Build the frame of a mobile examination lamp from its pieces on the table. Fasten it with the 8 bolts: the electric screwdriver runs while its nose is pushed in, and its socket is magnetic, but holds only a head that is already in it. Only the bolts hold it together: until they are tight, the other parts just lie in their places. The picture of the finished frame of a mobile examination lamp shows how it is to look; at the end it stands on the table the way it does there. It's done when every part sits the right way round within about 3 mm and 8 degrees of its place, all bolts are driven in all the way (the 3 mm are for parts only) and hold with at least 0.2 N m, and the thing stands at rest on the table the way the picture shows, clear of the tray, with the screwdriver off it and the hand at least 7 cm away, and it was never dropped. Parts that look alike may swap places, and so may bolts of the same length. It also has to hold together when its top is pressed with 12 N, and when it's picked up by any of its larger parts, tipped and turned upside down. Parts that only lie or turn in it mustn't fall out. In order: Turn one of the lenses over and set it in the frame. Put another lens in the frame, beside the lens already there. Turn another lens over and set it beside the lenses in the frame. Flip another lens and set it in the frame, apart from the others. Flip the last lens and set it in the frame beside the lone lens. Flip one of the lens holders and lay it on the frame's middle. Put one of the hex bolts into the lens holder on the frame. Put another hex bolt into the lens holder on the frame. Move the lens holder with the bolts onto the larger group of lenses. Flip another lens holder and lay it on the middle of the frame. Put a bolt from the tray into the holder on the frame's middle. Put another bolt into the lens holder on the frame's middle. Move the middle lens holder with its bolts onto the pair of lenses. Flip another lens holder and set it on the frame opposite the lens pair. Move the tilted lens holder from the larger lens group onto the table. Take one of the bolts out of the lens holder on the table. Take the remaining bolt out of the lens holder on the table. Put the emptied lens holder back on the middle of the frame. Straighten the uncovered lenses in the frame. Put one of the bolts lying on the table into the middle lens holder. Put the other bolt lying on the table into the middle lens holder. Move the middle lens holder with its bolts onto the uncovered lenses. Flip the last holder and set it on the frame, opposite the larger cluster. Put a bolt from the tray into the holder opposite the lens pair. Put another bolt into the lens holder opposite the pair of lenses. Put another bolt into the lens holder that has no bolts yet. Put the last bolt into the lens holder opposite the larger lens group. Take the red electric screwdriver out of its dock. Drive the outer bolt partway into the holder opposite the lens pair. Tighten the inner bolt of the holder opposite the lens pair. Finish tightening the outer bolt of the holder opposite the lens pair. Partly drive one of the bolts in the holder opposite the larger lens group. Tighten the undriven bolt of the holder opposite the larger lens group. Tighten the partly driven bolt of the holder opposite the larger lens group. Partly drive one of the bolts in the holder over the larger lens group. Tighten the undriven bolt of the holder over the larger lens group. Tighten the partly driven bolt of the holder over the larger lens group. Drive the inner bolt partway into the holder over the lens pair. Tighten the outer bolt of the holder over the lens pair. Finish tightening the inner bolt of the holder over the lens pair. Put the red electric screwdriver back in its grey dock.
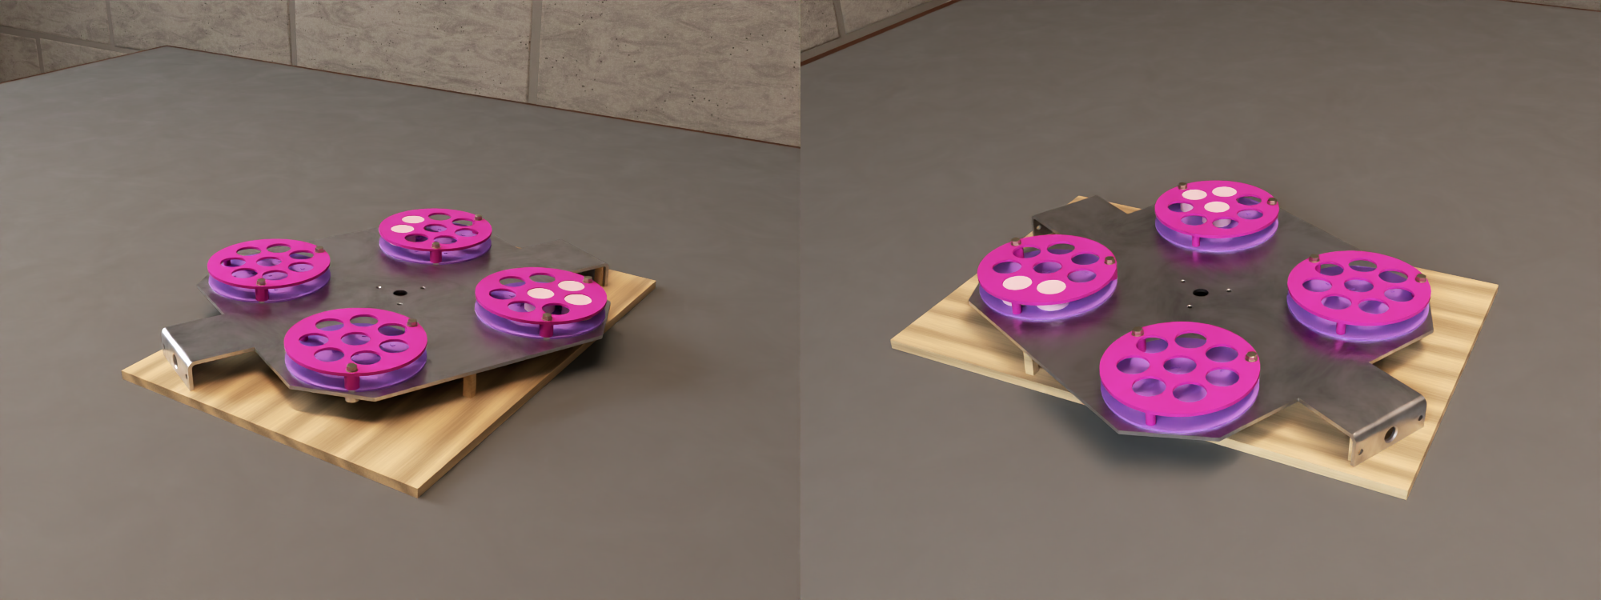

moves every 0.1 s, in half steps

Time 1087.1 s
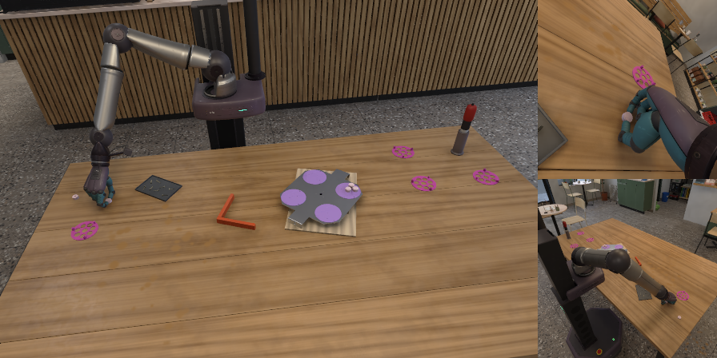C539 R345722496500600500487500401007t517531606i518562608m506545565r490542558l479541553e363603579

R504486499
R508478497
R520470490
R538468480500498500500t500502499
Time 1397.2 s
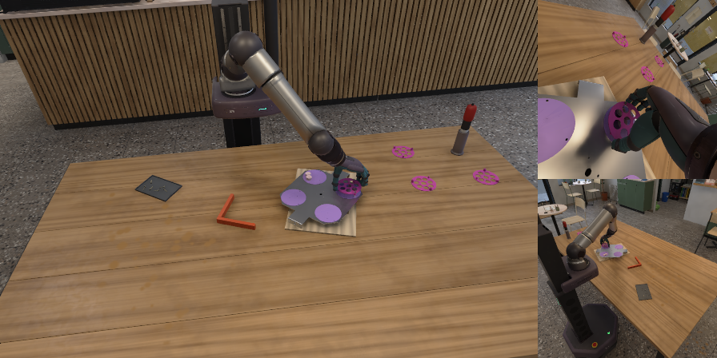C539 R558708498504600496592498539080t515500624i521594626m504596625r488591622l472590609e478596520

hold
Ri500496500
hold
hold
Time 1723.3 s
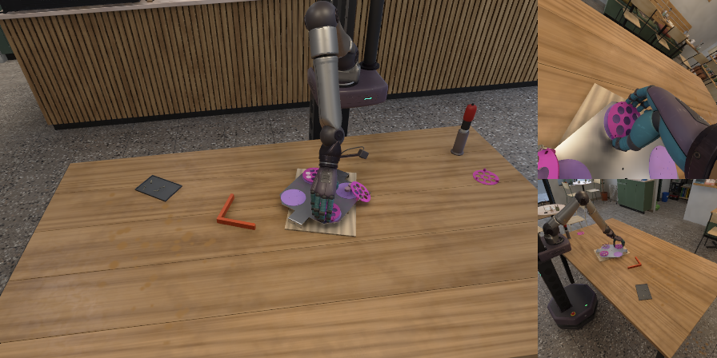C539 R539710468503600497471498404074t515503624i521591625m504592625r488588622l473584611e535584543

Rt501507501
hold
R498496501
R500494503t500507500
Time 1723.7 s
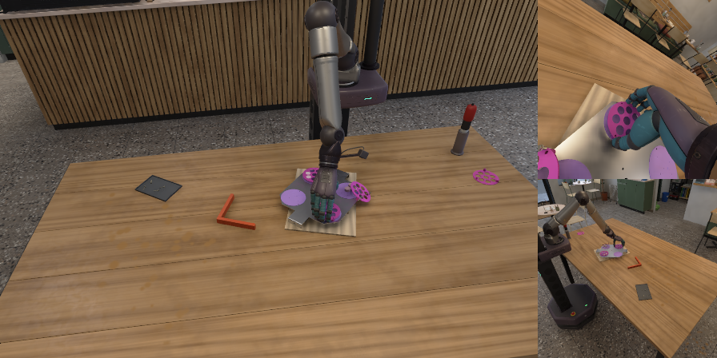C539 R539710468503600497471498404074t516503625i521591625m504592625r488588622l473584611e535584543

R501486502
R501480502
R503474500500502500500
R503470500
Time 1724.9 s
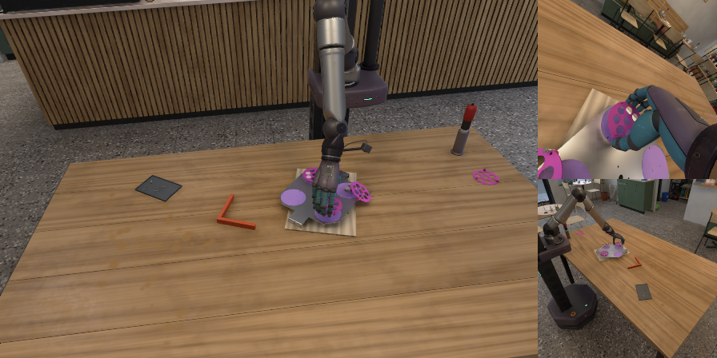C539 R540704468502600497469498405074t515503625i521591625m504592625r488588622l473584611e541579545

Rt500507500
hold
hold
hold
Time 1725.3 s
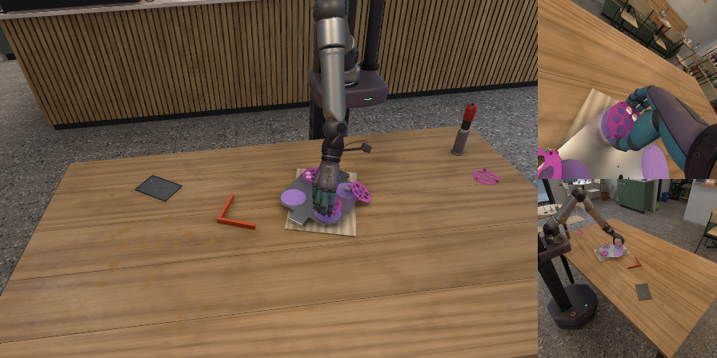C539 R540704468502600497469498405074t515503624i521591625m504592625r488588622l473584611e541579545

hold
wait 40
R501502502
R501508502500500503500
R501516502501500504500
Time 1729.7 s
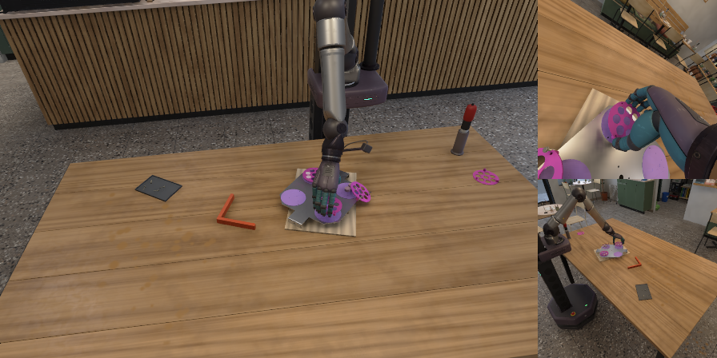C539 R540704468501600497469498405074t515503624i521591625m504592625r488588622l473584611e541579545

R501524502500500507500
R500526500
R500524500501500504500
R500516500
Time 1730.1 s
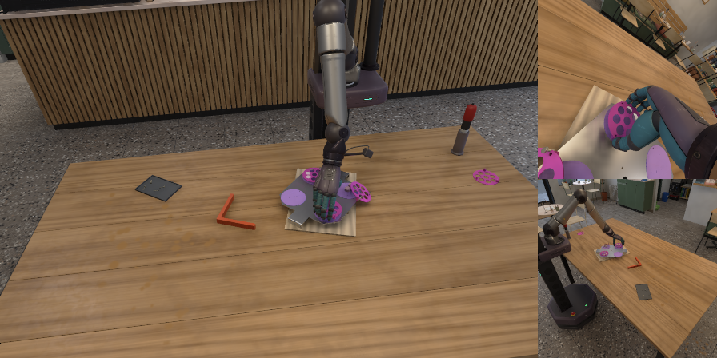C539 R540708468499600497470497405074t515503624i521591625m504592625r488588622l473584611e541582543

R500510503
hold
hold
hold
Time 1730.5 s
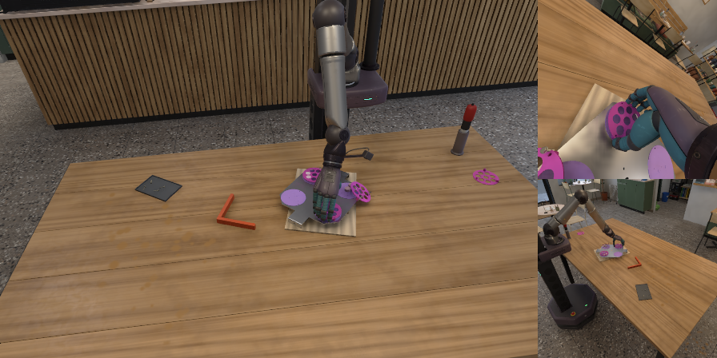C539 R540710468498600498470497405074t515503624i521591625m504592625r488588622l473584611e540583542

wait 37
R500500500
R500502500
R498504501
hold
R500500503
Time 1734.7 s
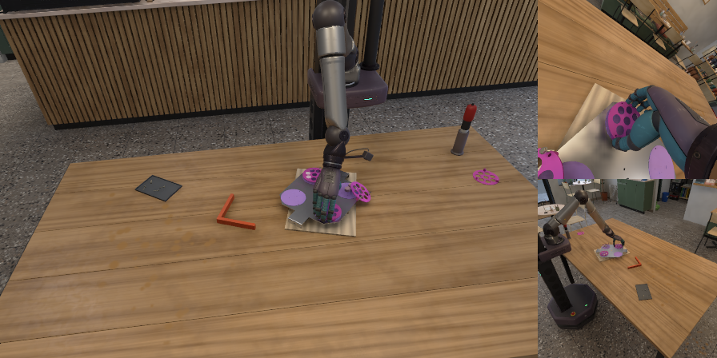C539 R540710468498600498470497405074t515503624i521591625m504592625r488588622l473584611e540584542

hold
hold
hold
hold
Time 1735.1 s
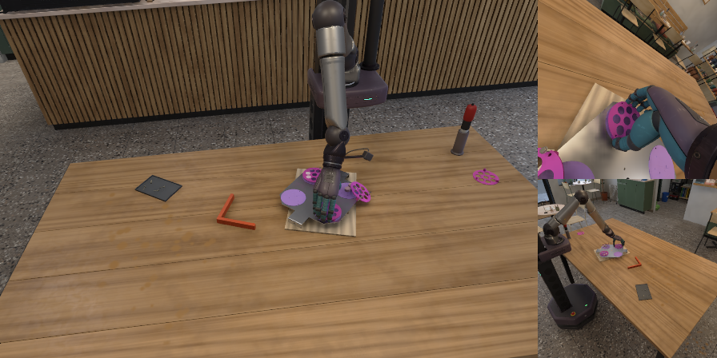C539 R540710468498600498470497405074t515503624i521591625m504592625r488588622l473584611e540584542

hold
hold
hold
hold
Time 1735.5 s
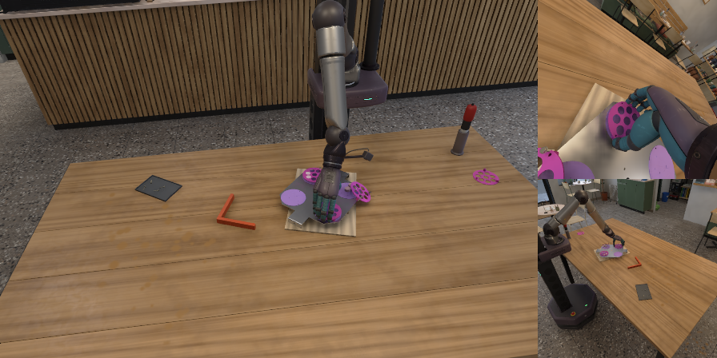C539 R540710468498600498470497405074t515503624i521591625m504592625r488588622l473584611e540584542

hold
hold
Rt500503500i500498500m500498500l500502499
Rt501500500i500499500m500499500l500501500
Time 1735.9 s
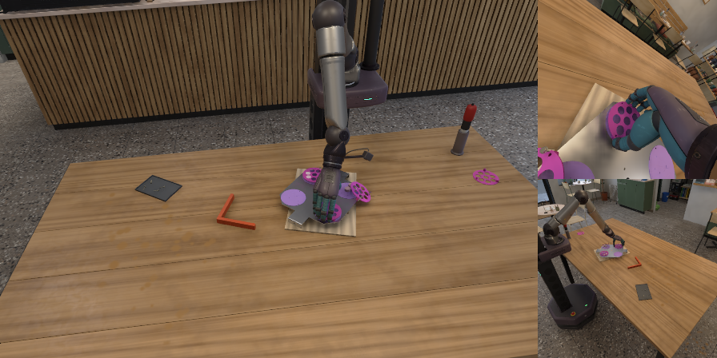C539 R540710468498600498470497405074t515503624i521591625m504592625r488588622l474584611e540584542

Rt500498500i500502500m500502500r500502500l500503499
Rt500496500i500505500m500505500r500505500l499505499
Rt500490500i500511500m500511500r500514500l500509497
Rt500490500i500506501r500511500l499513495
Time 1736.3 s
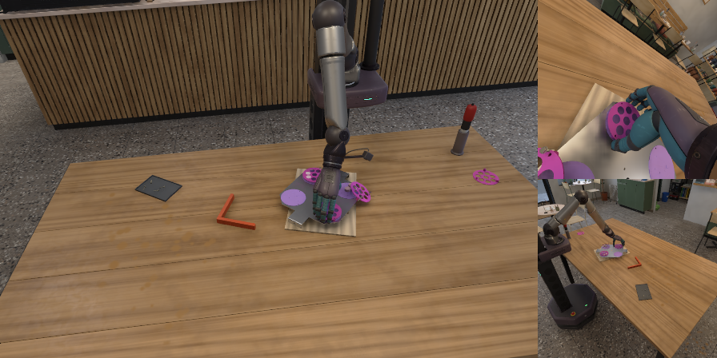C539 R540710468498600498470497405087t515496625i521598626m504598626r488595622l473588610e540584542

Rt500494499i500504500r500509499
Ri500502500
Rl499506497
Rr500501500l499506497
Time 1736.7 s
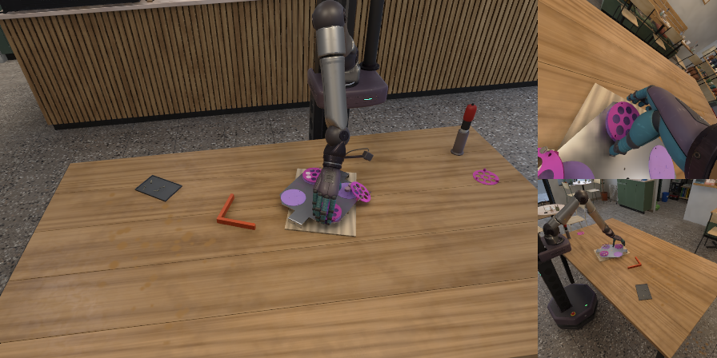C539 R540710468498600498470497405096t515490624i521601626m504604625r488603621l473595607e540584542

Rl499506497
Rl499506497
Rl499506497
hold
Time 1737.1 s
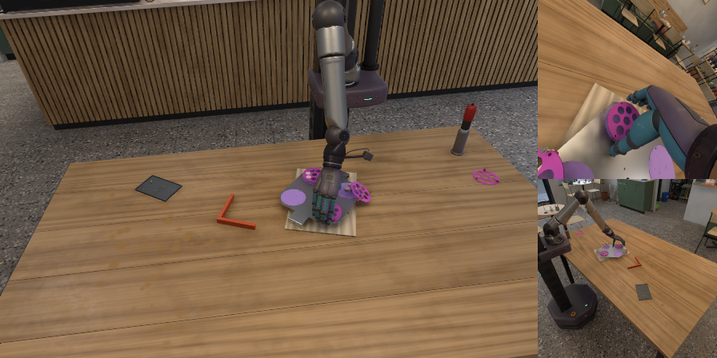C539 R540710468498600498470497405096t515490624i521601626m504604625r487604621l473599605e540584542

hold
hold
hold
hold
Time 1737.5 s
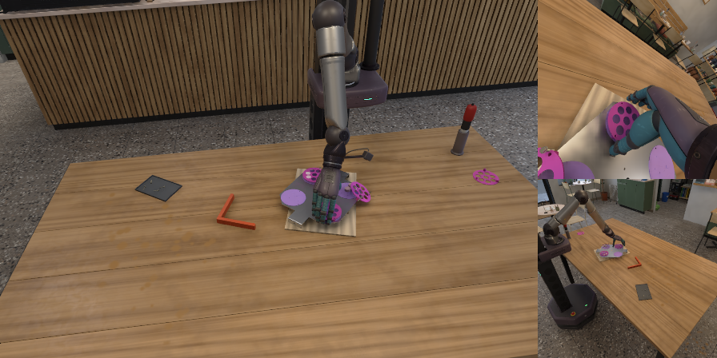C539 R540710468498600498470497405096t515490624i521601626m504604625r487604621l473600604e540584542

hold
hold
hold
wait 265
R500496503
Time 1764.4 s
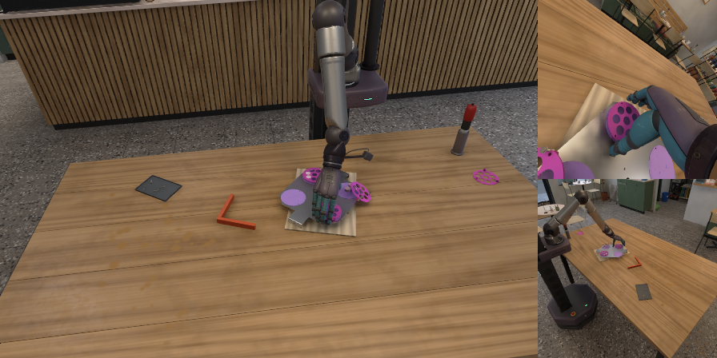C539 R540710468498600498470497405096t515490624i521601626m504604625r487604621l473600604e540584542

R501492502
R501482502
R500472500
R502464503500496500500
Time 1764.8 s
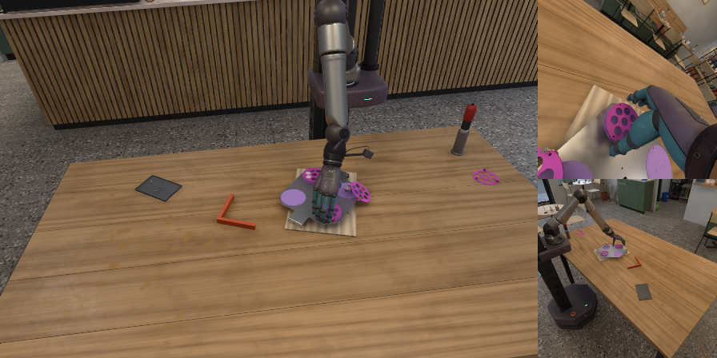C539 R540708468498600498470497405096t515490624i521601626m504604625r487604621l473600604e541582543

R507458507500492500500t500501500m500499500
R515460511502486499500
R523466518503480498500i500501500r500499500
R532474524505472496500
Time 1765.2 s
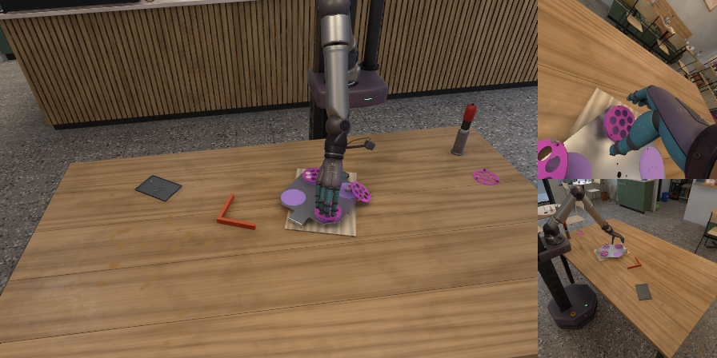C539 R543702470498600499477498403096t515491624i521602626m504603625r487603621l473600604e544577546

R540484528508464497500t500501501m500499500r500499500l499501499
R547490530509460499500
R551496532513456501500i500499500m500499500r500499500
R556498533517458503500
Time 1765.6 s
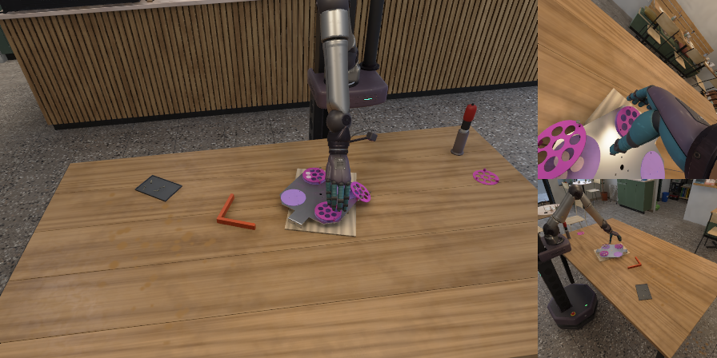C539 R550700474499600504498504400094t515492624i521601626m504602625r488602621l472598605e543575549

R557500535519458506500t500501500m500499500r500499500l500502499e585488498
R560500535521460512500
R560498535521462515500r500499500
R560498535520464520500
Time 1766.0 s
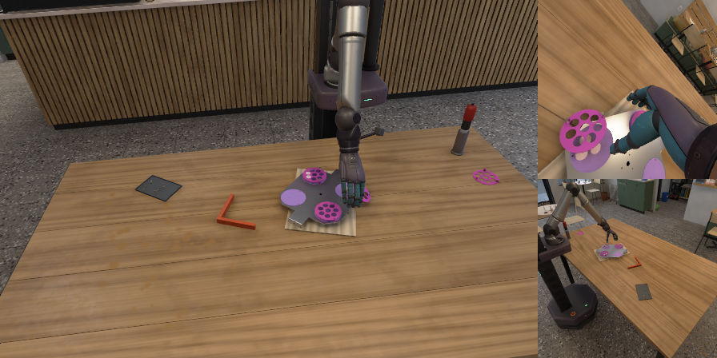C539 R559701480491599514519515403093t515493624i521601626m504601625r488601621l473599605e558573549

R560498535519468526500
R560500535515470531500
R561498537512472533500
R560500538507474537500
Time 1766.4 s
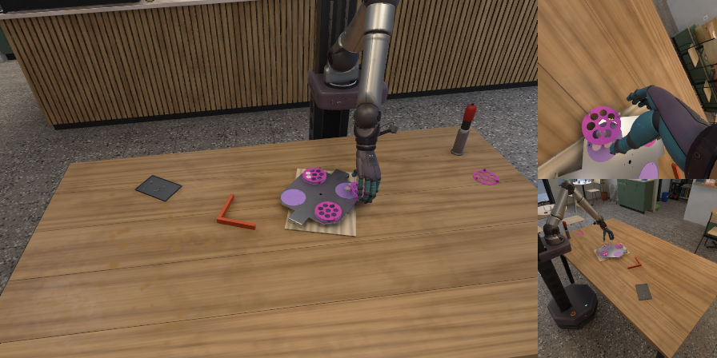C539 R568701485473594519532527409093t515493624i521601626m504601625r488601621l473599605e579573550

R558500539503476538500
R553500536499480536500
R547500530495482531500
R535500524495486524500
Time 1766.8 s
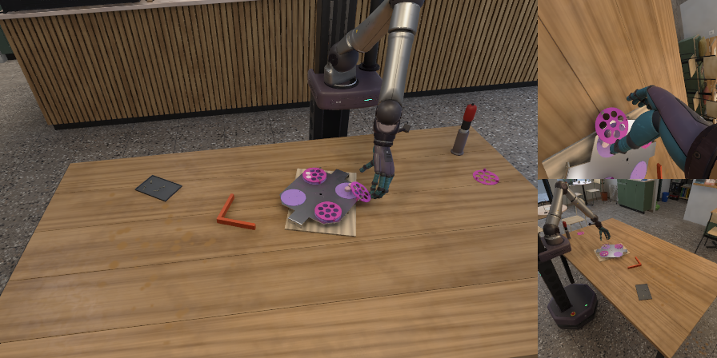C539 R576701490454588515536533413093t515493624i521601626m504601625r488601621l473599605e600575557

R525500517496490518500
R515498511495494511500
R507500507497496507500
hold
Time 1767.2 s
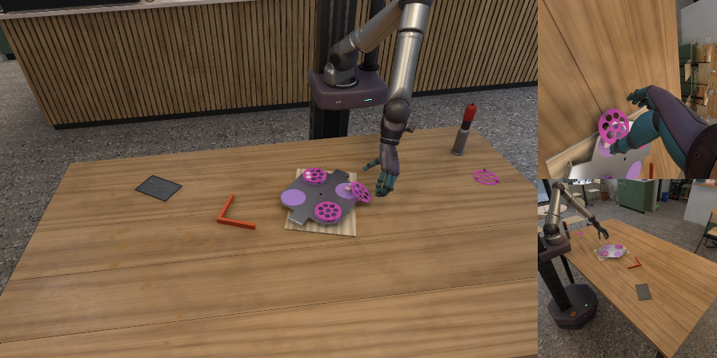C539 R579701492448585511537534413093t515493624i521601626m504601625r488601621l473599605e609578562

hold
hold
R498498501
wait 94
R494502502500502500500
R490510503497504500500
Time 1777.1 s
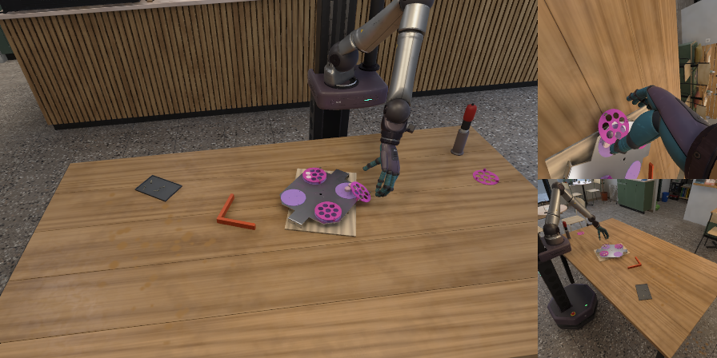C539 R579701492448585511537534414093t515493624i521601626m504601625r488601621l473599605e609578562

R482520503494510502500
R478532504491514501500
R476534505491516501500
R478530504491514501500
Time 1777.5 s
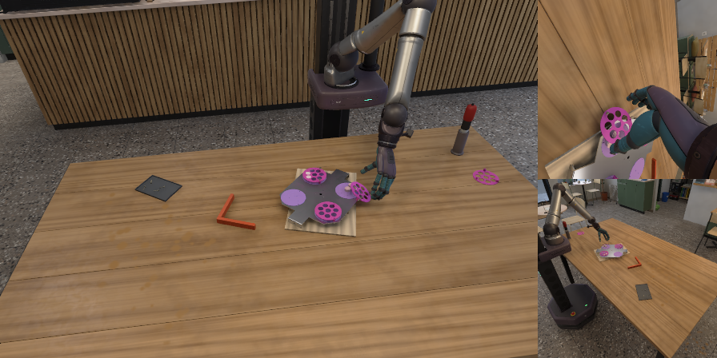C539 R577704492448585511532532411093t515493624i521601626m504601625r488601621l473599605e611581560

R484520505
R490510503
hold
hold
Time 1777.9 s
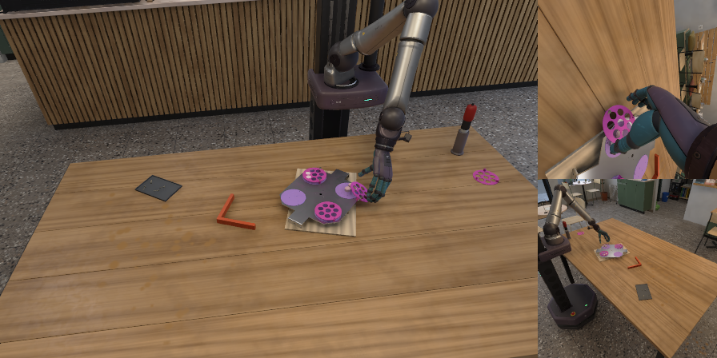C539 R574707492448585511528529408093t515493624i521601626m504601625r488601621l473599605e612583558

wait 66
Rl499502499
R497502502
R494506502t500499500r500501500
R491512504l500502499
R486516505499500498500
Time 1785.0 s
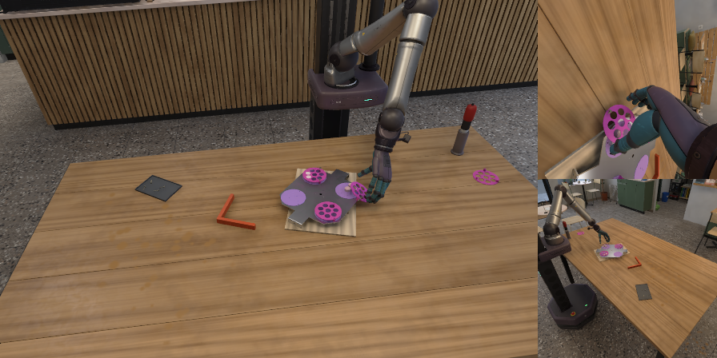C539 R574708492448585511528529408094t515492624i521601626m504601625r488602621l472599605e611583557

R486520505
R485520503
R487516502
R488512501
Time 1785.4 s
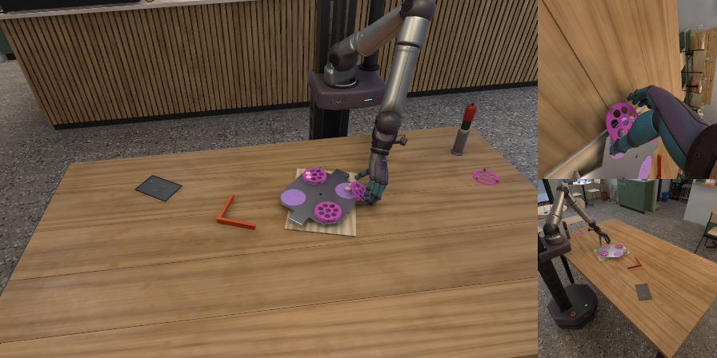C539 R572711493448585511528529408094t515492624i521601626m504601625r488602621l472601604e609584554

R491508501
R494506502
hold
hold
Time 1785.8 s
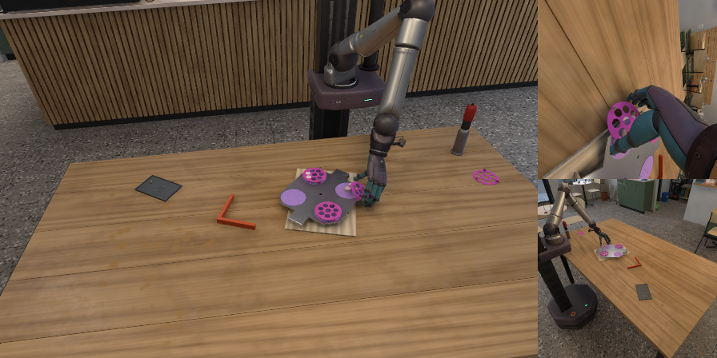C539 R571713493448585511528529408094t515492624i521601626m504601625r488602621l472601604e607584553

hold
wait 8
Rt500508500i500492500m500492500r500491500l500493503
Rt500503501i500499500m500499500r500494500l500496502
Rt500507501i500498500m500499500r500495500l500497501
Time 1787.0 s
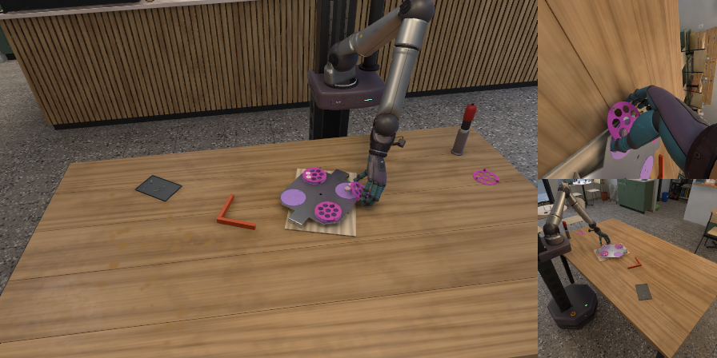C539 R571713493448585511528529408085t515497625i521596626m504597625r488596621l473594607e607584553

Rt500507501i500497500m500499500r500497500l500499500
hold
hold
hold
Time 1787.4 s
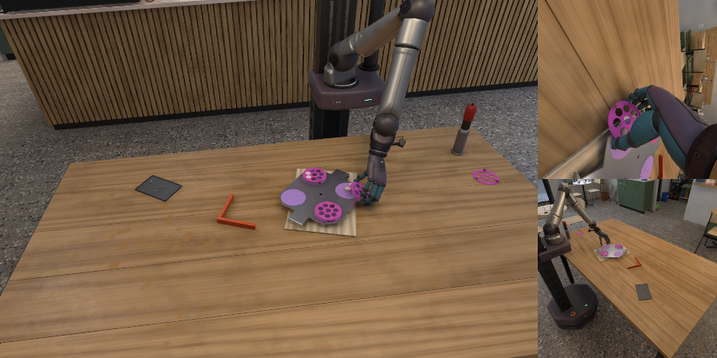C539 R571713493448585511528529408081t515500626i521595626m504597625r488593621l473590609e607584553

hold
Rr500499500
hold
hold
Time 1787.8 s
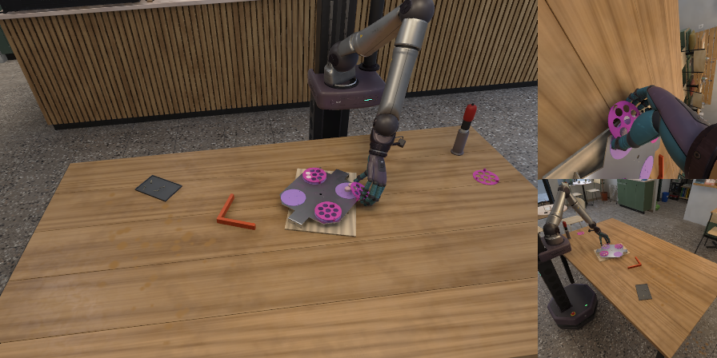C539 R571713493448585511528529408081t515500626i521595626m504597625r488593621l474590609e607584553

hold
hold
hold
hold
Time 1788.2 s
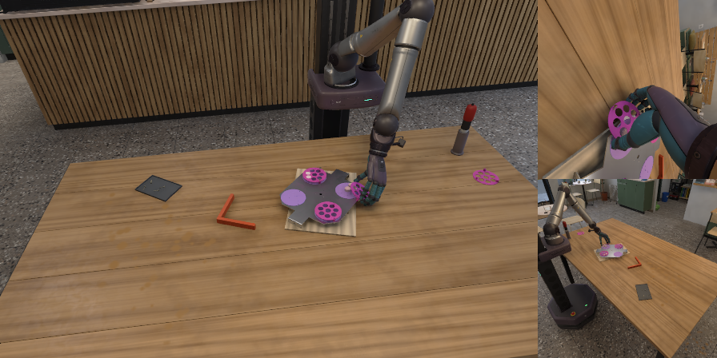C539 R571713493448585511528529408081t515500626i521595626m504597625r488593621l474590609e607584553

hold
hold
hold
hold
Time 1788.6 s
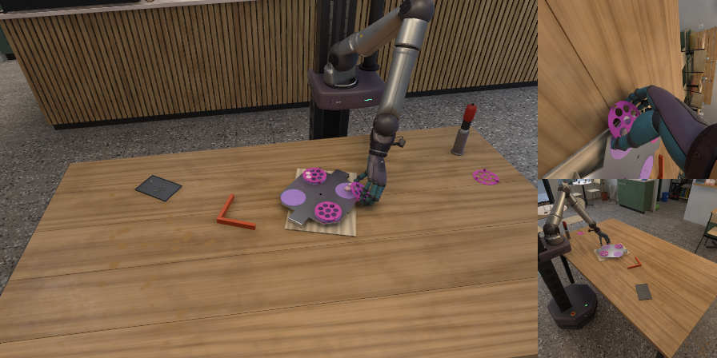C539 R571713493448585511528529408081t515500626i521595626m504597625r488593621l473590609e607584553

hold
hold
hold
hold
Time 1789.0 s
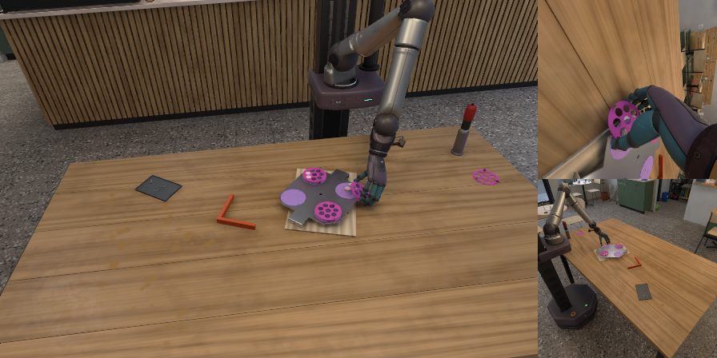C539 R571713493448585511528529408081t515500626i521595626m504597625r488593621l473590609e607584553

hold
hold
hold
hold
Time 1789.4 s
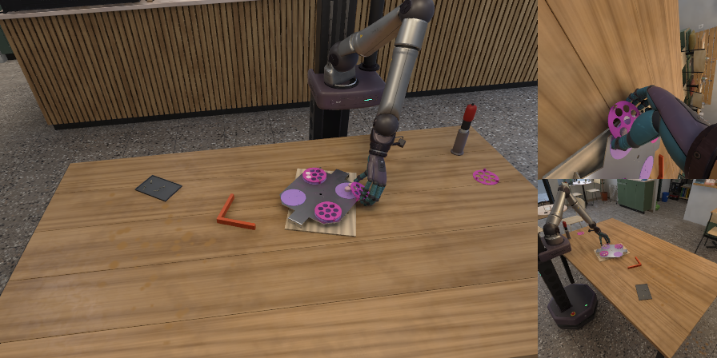C539 R571713493448585511528529408081t515500626i521595626m504597625r488593621l473590609e607584553

hold
hold
Rt499504500
hold
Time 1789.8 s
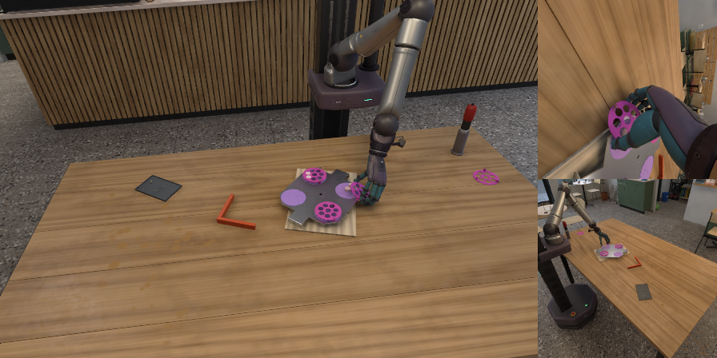C539 R571713493448585511528529408081t515500625i521595626m504597625r488593621l473590609e607584553

hold
Rt500504500m501497500r500499500
Rl499502499
Rt501505500i499497500r500498500
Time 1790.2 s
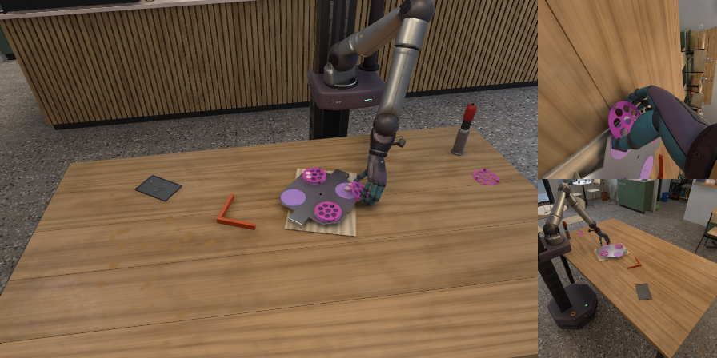C539 R571713493448585511528529408081t515500625i521595626m504597625r488592621l473590609e607584553

Rm500497500
Rt500506501i500496501l499502499
Rt500507501m500497500r500498500
hold
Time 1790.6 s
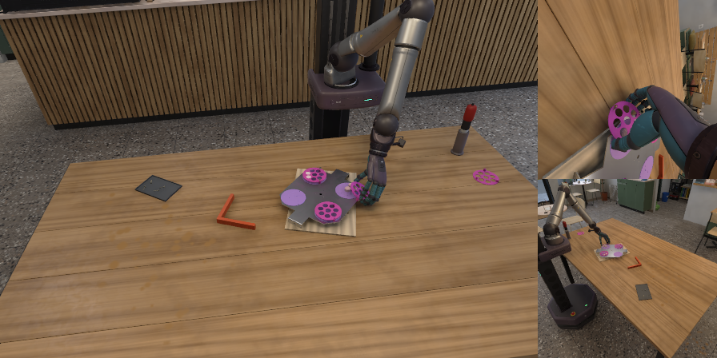C539 R571713493448585511528529408080t516500625i521594626m504596625r488591621l473588609e607584553

hold
hold
hold
hold
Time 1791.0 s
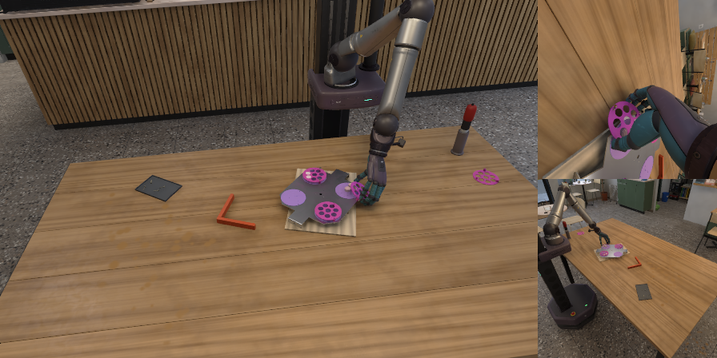C539 R571713493448585511528529408080t516500625i521594626m504596625r487591621l473588610e607584553

hold
hold
hold
hold
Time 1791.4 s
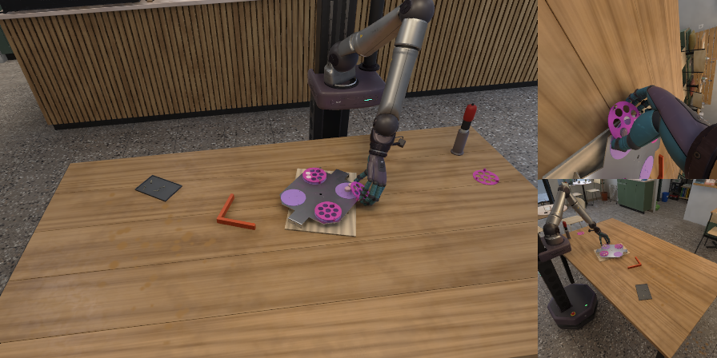C539 R571713493448585511528529408080t516500625i521594626m504596625r487591621l473588610e607584553

hold
Rm499497500
hold
Rm500497500
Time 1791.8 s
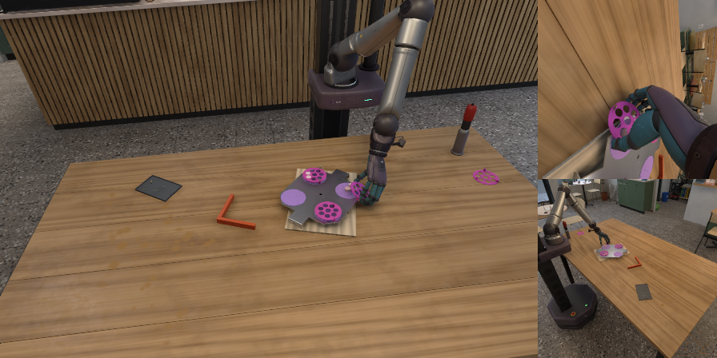C539 R571713493448585511528529408080t516500625i521594626m503596625r487591621l473588610e607584553

hold
hold
hold
hold
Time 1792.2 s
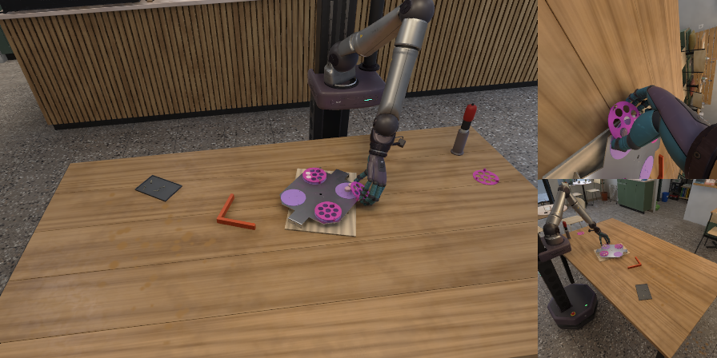C539 R571713493448585511528529408080t516500625i521594626m504596625r487591621l473588609e607584553

hold
Ri499497500
Rt499508500
hold
